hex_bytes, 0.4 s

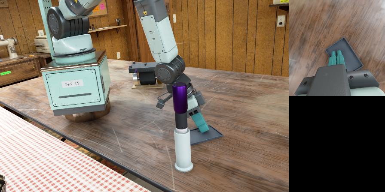R 152 389 706, 42 91 -4, -10 0 -99, 6. Camera 408, -4 35 94, 99 10 0

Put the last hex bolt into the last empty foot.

8108097948A08036A6FF9
